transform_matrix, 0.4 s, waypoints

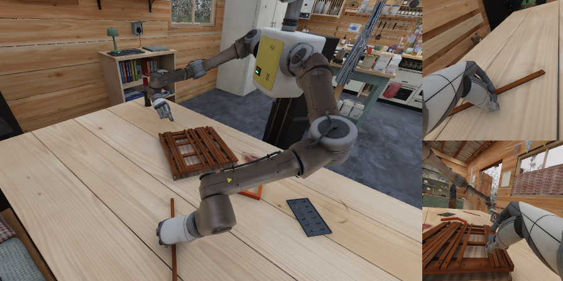R 591 30 115, -42 60 -68, 20 79 58, 0, tips 18 38 122, 19 63 124, 7 47 80, -11 44 71. L 632 563 4, -2 -28 -96, -100 5 0, 0, tips 18 -40 122, 20 -61 123, 7 -47 70, -11 -45 62. Base. Camera 647 894 605, -25 -78 -57, -97 24 9
right matrix: -0.885 0.200 -0.420 0.591 -0.106 0.793 0.600 0.030 0.453 0.576 -0.680 0.115; gripper: 0.000; thumb: 0.018 0.038 0.122; index: 0.019 0.063 0.124; middle: 0.007 0.047 0.080; ring: -0.011 0.044 0.071
left matrix: -0.046 -0.999 -0.018 0.632 -0.959 0.050 -0.279 0.563 0.279 0.005 -0.960 0.004; gripper: 0.000; thumb: 0.018 -0.040 0.122; index: 0.020 -0.061 0.123; middle: 0.007 -0.047 0.070; ring: -0.011 -0.045 0.062
base: 0.000 0.000 0.000

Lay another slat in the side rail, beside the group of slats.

right matrix: -0.884 0.197 -0.425 0.591 -0.116 0.787 0.606 0.030 0.454 0.585 -0.672 0.115; gripper: 0.001; thumb: 0.017 0.038 0.122; index: 0.019 0.064 0.124; ring: -0.011 0.044 0.072
left matrix: -0.055 -0.998 -0.020 0.632 -0.959 0.059 -0.278 0.563 0.278 0.003 -0.960 0.014; thumb: 0.019 -0.049 0.119; index: 0.021 -0.053 0.120; middle: 0.007 -0.048 0.068; ring: -0.011 -0.046 0.061
base: 0.000 0.000 -0.001
